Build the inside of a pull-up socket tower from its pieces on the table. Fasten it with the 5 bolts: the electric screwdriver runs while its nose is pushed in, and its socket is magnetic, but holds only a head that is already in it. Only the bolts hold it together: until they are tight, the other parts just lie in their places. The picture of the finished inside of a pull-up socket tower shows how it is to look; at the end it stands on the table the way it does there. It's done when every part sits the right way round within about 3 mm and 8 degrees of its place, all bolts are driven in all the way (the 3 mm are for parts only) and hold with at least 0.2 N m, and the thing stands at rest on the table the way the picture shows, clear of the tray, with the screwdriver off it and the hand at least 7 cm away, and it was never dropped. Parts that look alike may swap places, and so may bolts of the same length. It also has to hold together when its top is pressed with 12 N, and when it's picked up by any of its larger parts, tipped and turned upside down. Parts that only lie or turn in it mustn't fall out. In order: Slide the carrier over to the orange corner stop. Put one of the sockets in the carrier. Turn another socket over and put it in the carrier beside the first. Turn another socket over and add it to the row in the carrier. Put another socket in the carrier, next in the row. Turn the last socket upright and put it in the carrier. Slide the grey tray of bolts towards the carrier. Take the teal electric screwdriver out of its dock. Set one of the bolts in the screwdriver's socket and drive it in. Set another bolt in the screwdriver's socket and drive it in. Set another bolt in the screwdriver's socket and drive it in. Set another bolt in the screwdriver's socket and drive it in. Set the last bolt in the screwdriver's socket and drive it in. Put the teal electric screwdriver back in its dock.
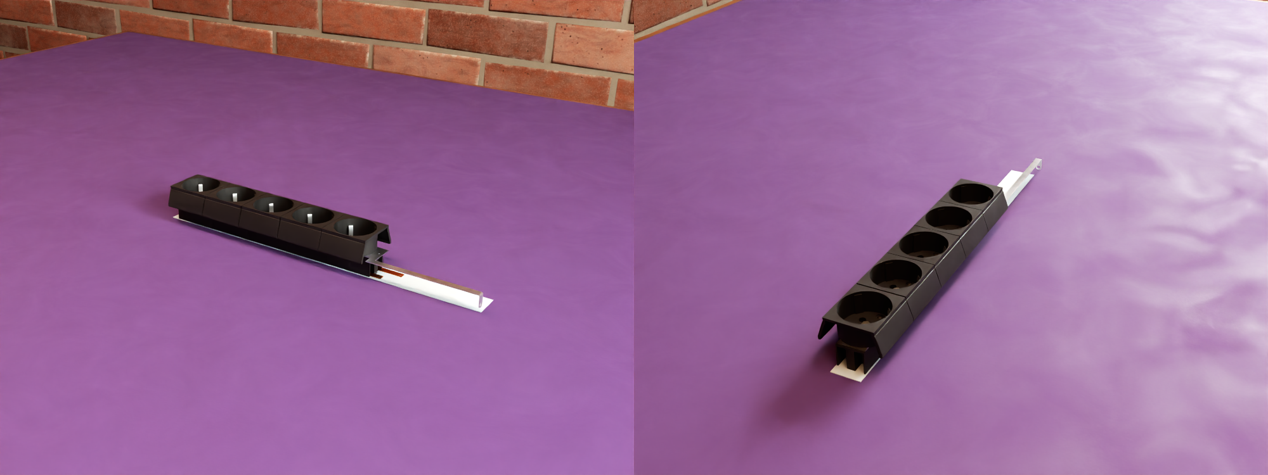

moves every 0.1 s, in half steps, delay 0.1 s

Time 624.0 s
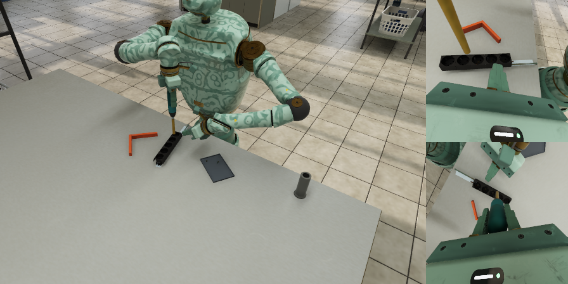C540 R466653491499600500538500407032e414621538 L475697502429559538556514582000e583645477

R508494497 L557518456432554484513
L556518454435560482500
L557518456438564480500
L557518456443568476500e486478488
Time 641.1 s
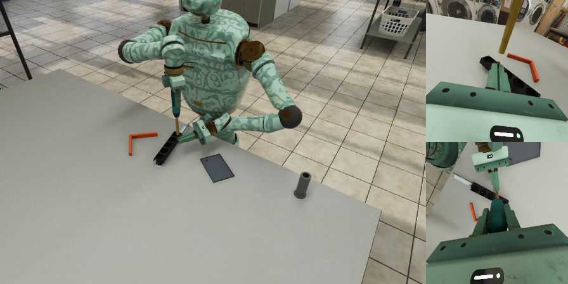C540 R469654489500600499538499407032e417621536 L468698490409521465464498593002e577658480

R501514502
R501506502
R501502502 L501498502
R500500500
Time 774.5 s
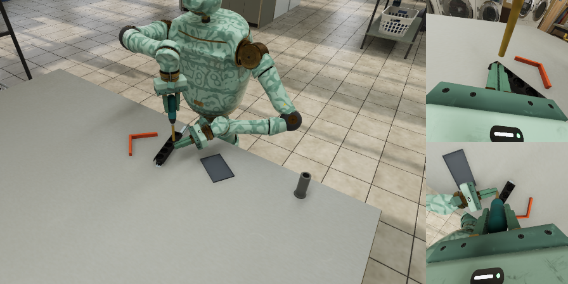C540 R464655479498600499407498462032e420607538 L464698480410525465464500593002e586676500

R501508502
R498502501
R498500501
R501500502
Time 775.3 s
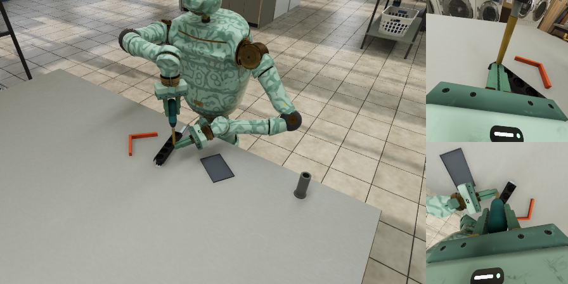C540 R464658479498600499407498462032e420609537 L464698480410525465464500593002e586676500

R501498502
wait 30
R501498502500498500500
R501500502500486500500
R501500502500470500500
R498500501500462500500
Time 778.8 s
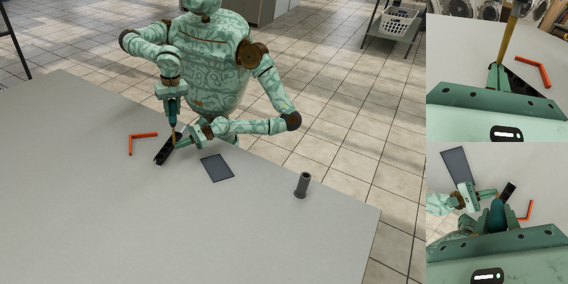C540 R465659479498600499410498456032e420610537 L464698480410525465464500593002e586676500

R498500501500460500500
R500500500500460500500
R501500502500460500500
R501498502500460500500 L501496502500500503500
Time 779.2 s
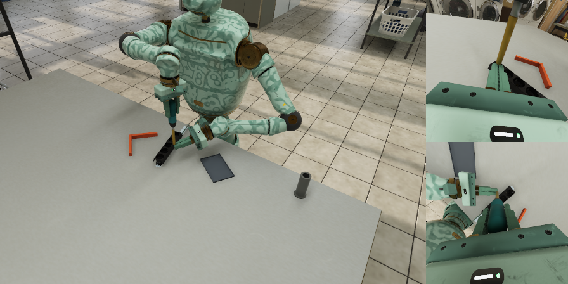C540 R465659479499600499427498432032e419613537 L464698480410525465464500593001e586676499

R501498502500460500500
R501500502500460500500
R501500502500460500500
R501500502500460500500
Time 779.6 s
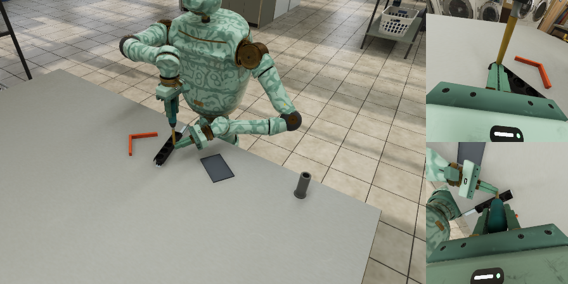C540 R465659479499600499450498414032e420615536 L465698480410524465464500593001e586676500

R498500501500460500500
R498498501500460500500e502522496
R501498502500460500500
R501500502501462502500
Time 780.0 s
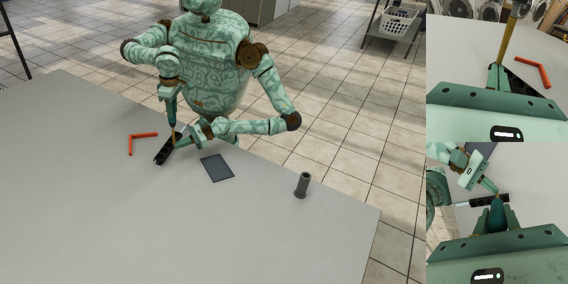C540 R465659479500600499477499403032e420619536 L464698481410524465464500593001e586676500

R501498502501460502500
R501498502500460500500
R501498502500460500500
R500498503500460500500
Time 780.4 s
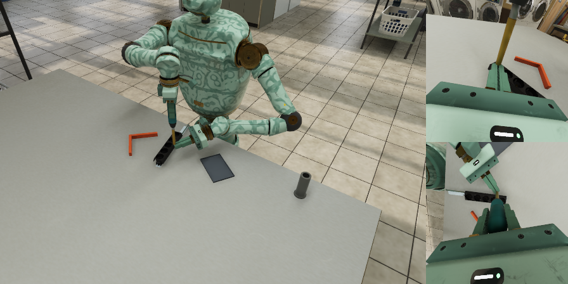C540 R466659479500600499506499400032e421622535 L464697480410524465464500593002e586676500

R500498503500462500500
R500498500500466500500
R500496500501470502500
R501496502500480500500
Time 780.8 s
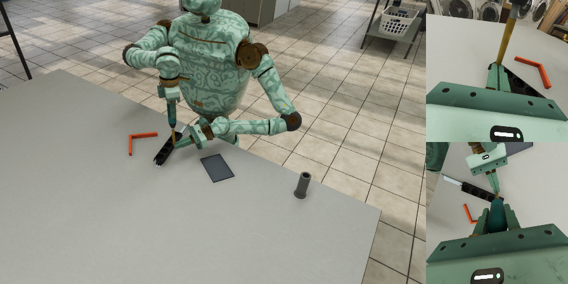C540 R466659479500600500532500405032e422624535 L464697480410524465464500593002e586676500

hold
hold
hold
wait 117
L500500500499500498515
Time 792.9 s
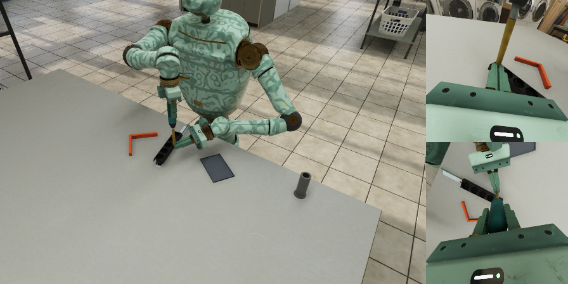C540 R466659480500600499538499407032e422625535 L465697480409524465464500593002e586676500

L500500500499500498509
hold
L500500503
R498494501 L501506504
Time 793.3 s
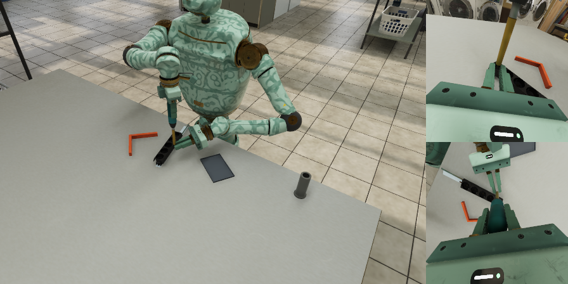C540 R466659480500600499538499407032e422625535 L464698480410524465464501593011e586676499

R497486500 L504516505502500499500
R487490500 L491520515504500492500
R472506497 L466518534510500477500
R457522493 L448512548513500467500
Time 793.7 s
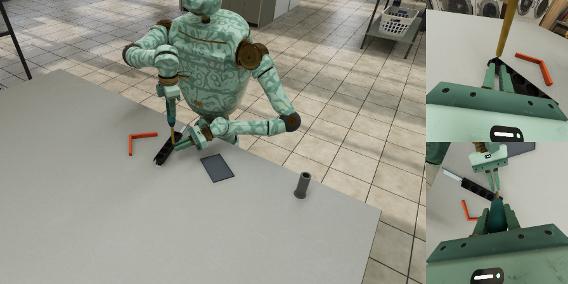C540 R464658479500600499538499407032e421624535 L463701482411529465463500593011e585677500

R447528491 L444512549513500465500
R448532492 L455514540511500471489
R454534496 L477518523505502484500
R466532496 L495520509
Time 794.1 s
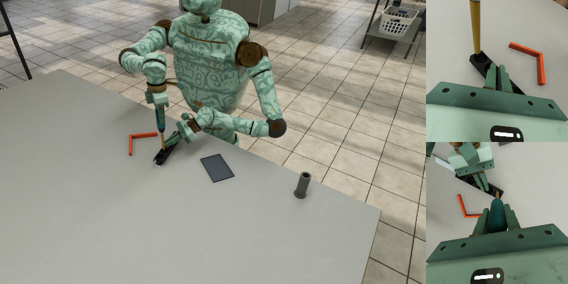C540 R453665477500600499538499407032e417629537 L453704491419550468463500593000e569679492

R483524498e496528505 L501514502502500499500
R496514501 L501508502
R501504502 L500504500
L501504502
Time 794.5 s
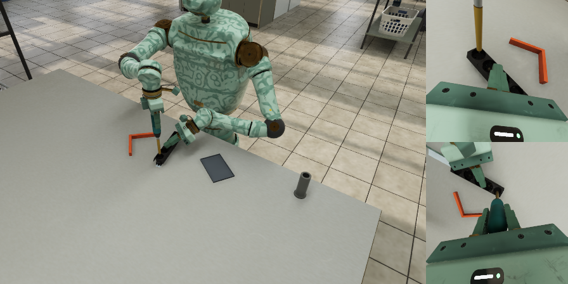C540 R450670477500600499538499407032e415635538 L452707491420551468463500593000e568680492

hold
L501504502
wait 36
R500500500
R499512498
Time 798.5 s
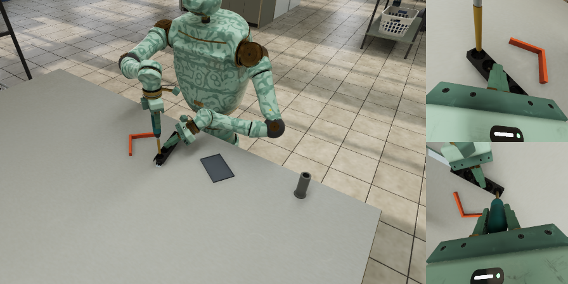C540 R450669477500600499538499407032e415635538 L452707491420550468463500593000e568680493

R499524496
R500524497
R500516500
R501506502
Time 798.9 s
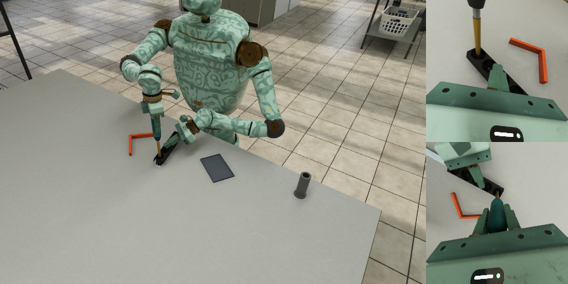C540 R450674476500600500538500407032e416638538 L452707491420550468463500593000e568680493

R501502502
hold
R501500502
R500500500
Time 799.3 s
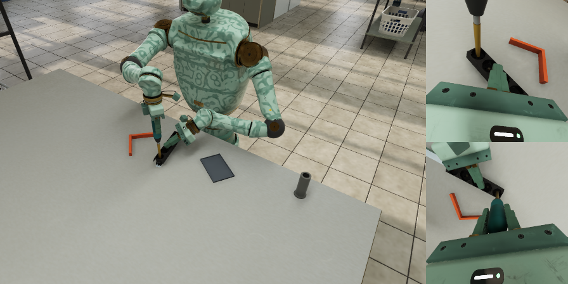C540 R450675476500600499538499407032e416639538 L452707491420550468463500593000e568680493

R499500498
hold
R503500500
R502500503
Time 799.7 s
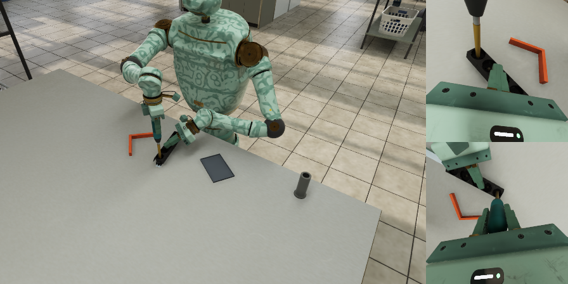C540 R450675476500600500538500407032e416639538 L452707491420550468463500593000e568680493

R501500504
R497500502
R496500501
R497500500
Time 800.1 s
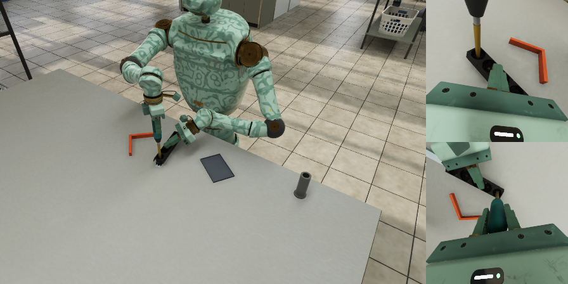C540 R450675477500600499538499407032e415639539 L452707491420550468463500593000e568680493

R499500498
hold
R501498502
hold
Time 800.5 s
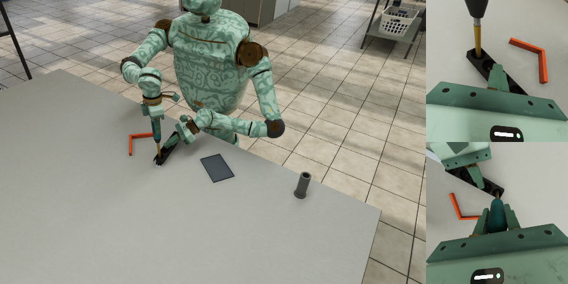C540 R450676476500600500538500407032e416639538 L452707491420550468463500593000e568680493

hold
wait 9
R501500502
R501502502
R501502502
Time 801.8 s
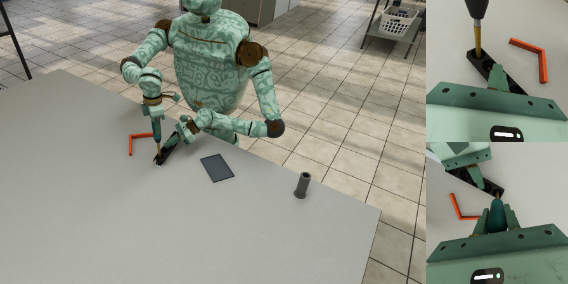C540 R450676476500600499538499407032e416639539 L452707491420550468463500593000e568680493

R500502503
R498504501
R498506501
R500508500
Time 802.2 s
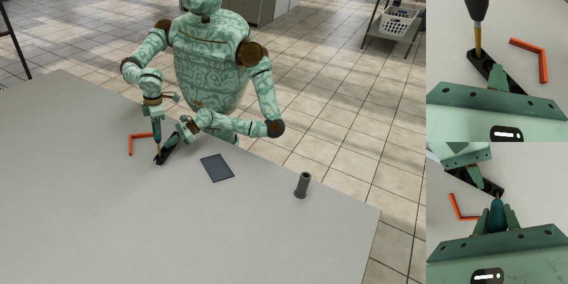C540 R450677477500600499538499407032e415640539 L452707491420550468463500593000e568680493

R500508500
R500508500
R500508500
hold
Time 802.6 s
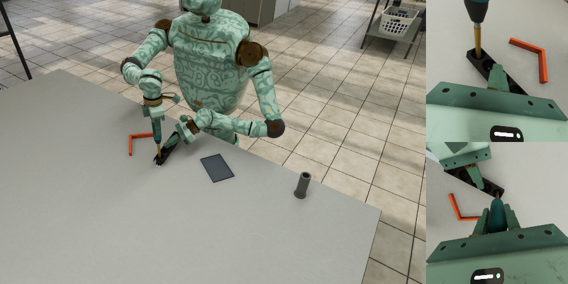C540 R450677476500600499538499407032e416640539 L452707491420550468463500593000e568680493

hold
hold
hold
hold
